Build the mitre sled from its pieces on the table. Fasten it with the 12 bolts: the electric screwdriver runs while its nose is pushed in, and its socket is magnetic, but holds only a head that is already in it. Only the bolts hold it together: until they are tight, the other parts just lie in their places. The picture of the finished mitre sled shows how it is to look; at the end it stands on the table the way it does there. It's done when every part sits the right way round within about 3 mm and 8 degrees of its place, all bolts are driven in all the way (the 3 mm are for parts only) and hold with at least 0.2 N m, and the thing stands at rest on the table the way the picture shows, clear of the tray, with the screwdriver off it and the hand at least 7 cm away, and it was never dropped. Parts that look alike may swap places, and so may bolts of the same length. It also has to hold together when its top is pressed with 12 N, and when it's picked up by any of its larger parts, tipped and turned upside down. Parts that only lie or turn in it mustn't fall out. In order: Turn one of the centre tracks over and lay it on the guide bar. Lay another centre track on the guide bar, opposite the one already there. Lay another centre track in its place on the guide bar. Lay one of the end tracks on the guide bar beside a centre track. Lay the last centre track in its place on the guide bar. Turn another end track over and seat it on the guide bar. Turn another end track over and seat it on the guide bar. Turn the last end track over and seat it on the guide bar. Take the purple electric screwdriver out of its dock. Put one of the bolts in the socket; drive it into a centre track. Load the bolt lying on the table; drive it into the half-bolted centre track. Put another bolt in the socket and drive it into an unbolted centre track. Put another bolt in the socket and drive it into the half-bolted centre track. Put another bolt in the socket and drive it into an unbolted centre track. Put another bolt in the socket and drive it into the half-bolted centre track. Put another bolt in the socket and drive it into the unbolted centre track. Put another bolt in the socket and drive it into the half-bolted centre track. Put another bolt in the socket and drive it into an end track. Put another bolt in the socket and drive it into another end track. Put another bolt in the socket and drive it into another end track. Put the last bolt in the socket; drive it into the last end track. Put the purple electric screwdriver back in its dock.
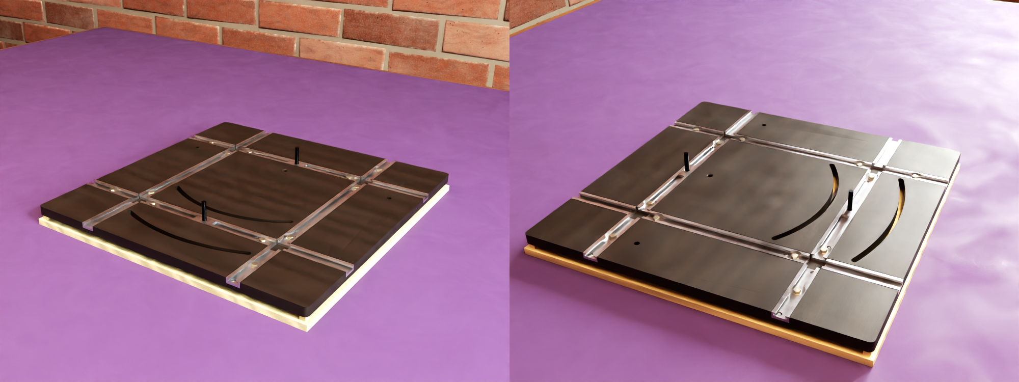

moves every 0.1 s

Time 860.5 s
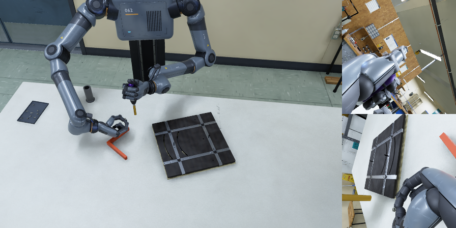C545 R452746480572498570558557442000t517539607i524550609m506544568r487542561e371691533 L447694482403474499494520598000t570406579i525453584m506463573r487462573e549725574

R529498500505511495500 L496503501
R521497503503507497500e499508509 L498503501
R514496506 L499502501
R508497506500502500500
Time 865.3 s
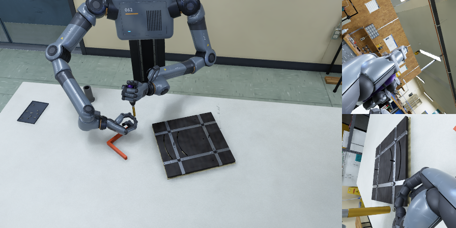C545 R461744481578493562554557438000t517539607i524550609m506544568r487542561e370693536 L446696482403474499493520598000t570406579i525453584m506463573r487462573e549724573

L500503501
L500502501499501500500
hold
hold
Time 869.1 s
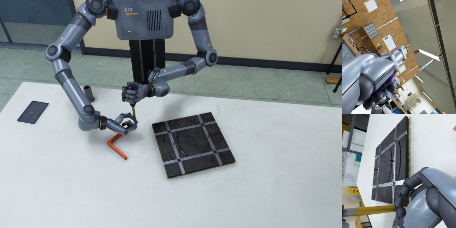C545 R461744481578493562554557438000t516539607i524550609m506544568r487542561e370693536 L446698482404474500494521598000t570406579i525453584m506463573r487462573e551723572

L500499502
L499500502
L498500501
L499500500
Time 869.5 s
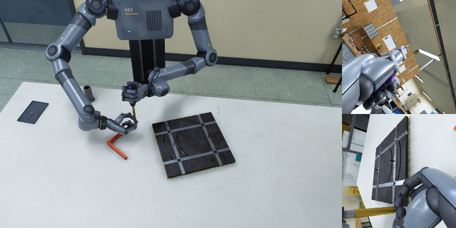C545 R461744481578493562554557438000t516539607i524550609m506544568r487542561e370693536 L446698483403474500494521598000t570406579i525453584m506463573r487462573e550723572

L500499499
hold
L500500500
Rt502504498
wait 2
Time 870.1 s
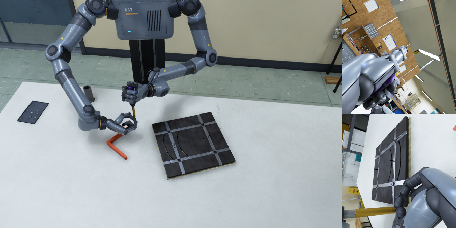C545 R461744481578493562554557438000t517539607i524550609m506544568r487542561e370693536 L446698482403474500494521598000t570406579i525453584m506463573r487462573e550723572

hold
hold
hold
hold
hold
hold
hold
hold
hold
L500499500
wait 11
Rt503504498
hold
hold
R500500500500501500500
R500500501500504500500
R500499501500508500500
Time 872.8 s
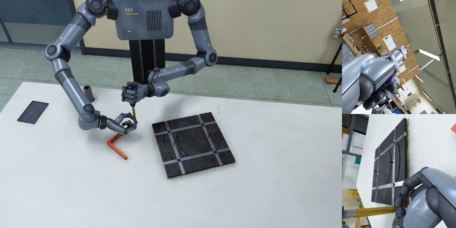C545 R461744481580493559552557436000t517539607i524550609m506544568r487542561e369693537 L446698482403474500494521598000t570406579i525453584m506463573r487462573e550723572

R499499502500512500500 L500499501
R499499502500514500500
R499500502500516500500 L500500501
R500500502500517500500e486504523
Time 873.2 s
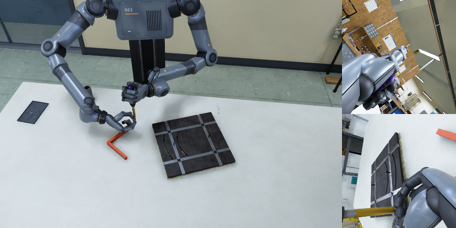C545 R461744481592493540536557426000t517539607i524550609m506544568r487542561e363693544 L446698483403474500494521598000t570406579i525453584m506463573r487462573e550723572

R500500502500517500500
R500500502500517500500
R500500502500516500500
R500501502500516500500 L500500500
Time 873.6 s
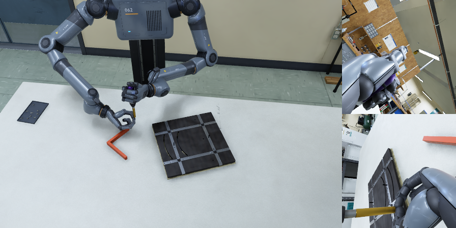C545 R461744481599494516517557420000t517539607i524550609m506544568r487542561e358693552 L446698483404474500494521598000t570406579i525453584m506463573r487462572e551723572

R500501502500517499500
R500500502500517499500
R500500503500517500500
R500499502500517500500t501504498 L500500501
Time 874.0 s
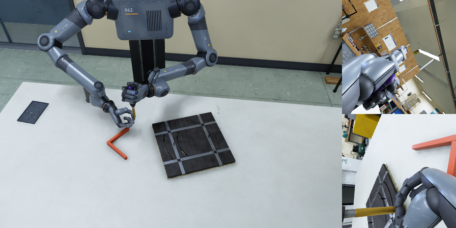C545 R461744480599493490496557418000t518539607i524550609m506544568r487542561e355691556 L446698483404474500494521598000t570406579i525453584m506463573r487462573e551723572

R500500502500517500500
R501500502500516500500
R501500502500516500500 L500500500
R501500502500517500500
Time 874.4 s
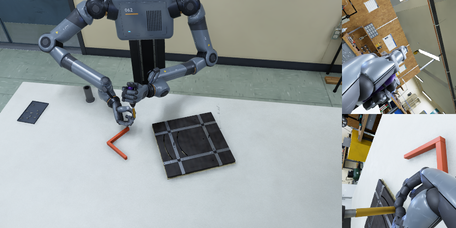C545 R461744480594493466475557422000t517539607i524550609m506544568r487542561e356693557 L446699483404474500494521598000t570406579i525453584m506463573r487462573e551723572

R501499502500516500500
R501499502500514500500
R501500501500512500500
R501500501500509500500 L500500500
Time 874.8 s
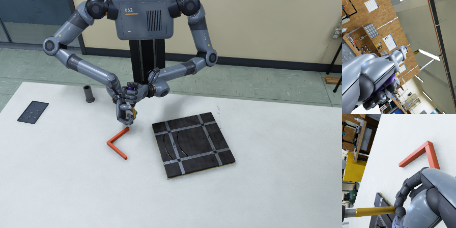C545 R461744480585494447460557428000t517539607i524550609m506544568r487542561e359699560 L446699483404474500494521598000t570406579i525453584m506463573r487462573e550723572

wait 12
R500500500t501503499i500498499
Rt500501500i500499500
Rt500499500i500501500
Rt500498500
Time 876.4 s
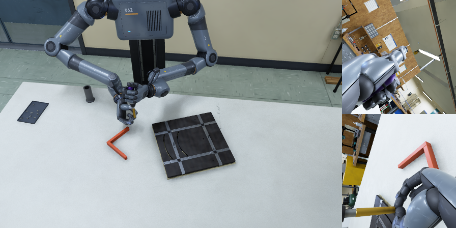C545 R461745480584494446458557429000t517539607i524550609m506544568r487542561e360700560 L446699483404474500494521598000t570406579i525453584m506463573r487462573e550723572

Rt500497500i500503500
Rt500497500i500503500
Rt500494500i501508500m500500501r500500501
Rt501494500i501507500m500500504r500499503
Rt500497500m500500505r500499505
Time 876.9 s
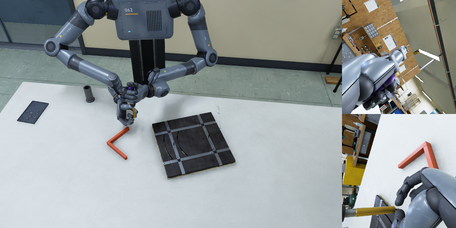C545 R461744480584494446458557429001t517533607i525557609m506543569r487541562e360700560 L446699483404474500494521598000t570406579i525453584m506463573r487462573e550723572

Rm500500505
Ri500501500r500500503
L500498500
Rm500500501 L500496500
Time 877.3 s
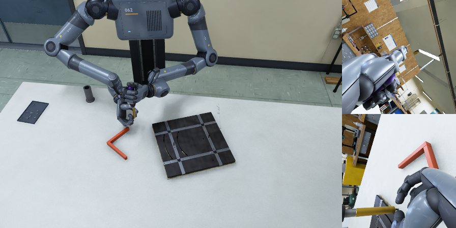C545 R461745480584494446458557429003t517532607i525560609m506543574r487541566e360700560 L446699482404474500494521598000t570406579i525453584m506463573r487462573e550723572

L500493501
L500491501
L500492500
L500494500
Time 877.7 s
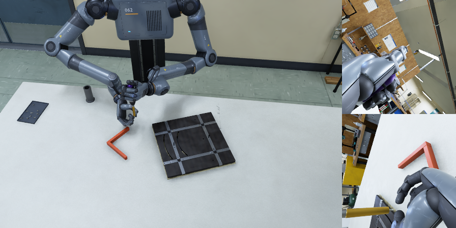C545 R461744480584494446458557429003t517533607i525560609m506543575r487541566e359700560 L446696483404474500494521598000t570406579i525453584m506463573r487462573e550724572

hold
hold
hold
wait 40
L502499499
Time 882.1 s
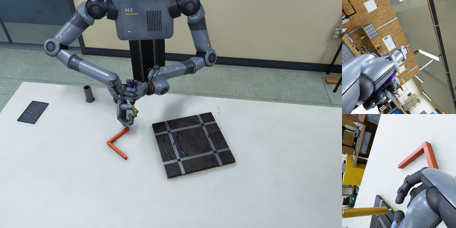C545 R461745480584494446458557429003t517533607i525560609m506543575r487541566e359700560 L446695483404474500494521598000t570406579i525453584m506463573r487462573e549724573

L503499498500499499500
R498500502 L504500497
R495501504 L504500496500499500500
R490502505500498500500 L505499495
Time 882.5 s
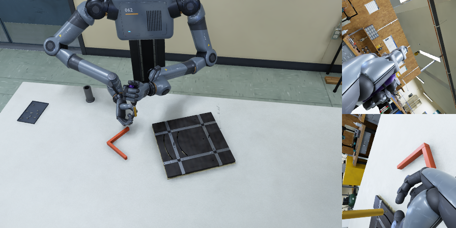C545 R459745481584494446459557429003t517533607i525560609m506543575r487541566e359699561 L448695481404474499493521598000t570406579i525453584m506463573r487462573e550723572

R486502506501495502500 L506499495500499500500
R482502506502490504500 L508499493500498499500
R479502505503485506500 L510499492
R477501503503480508500 L511500491500498500500
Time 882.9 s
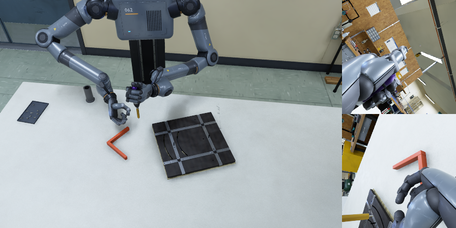C545 R451746484592502462468557424003t517533607i525560609m506543575r487541566e352689561 L452695477404474497491521597000t570406579i525453584m506463573r487462572e551723571

R476500501503476510500 L512501490500498500500
R475499499502474511500e491452482 L513501489500498500500
R476499499501473512500 L515500488500498499500
R476500500500473513500e497476494 L516501488500497499500
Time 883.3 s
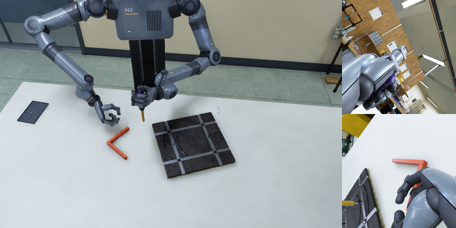C545 R441746486598518500490555417003t517533607i525560609m506543575r487541566e348670555 L458695472404474493488521597000t570406579i525453584m506463573r487462572e554721570

R477500501498473513500 L516501488500497500500e508495495
R477501501497473512500 L515501488500498500500
R478501500496473511500e502499494 L516501487500498499500
R479500501495473511500 L516503486500497499500
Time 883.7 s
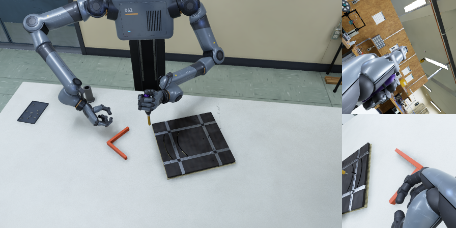C545 R431748488586536537515551415003t517533607i525560609m506543575r487541566e347667555 L465697466404474490484521597000t570406579i525453584m506463573r487462572e558718567

R479498501494473511500 L515502486500497500500
R479500502493473510500 L515502486500497500500
R480501502492473509500 L515503486500497499500
R481500502491473507500 L515504486500497499500
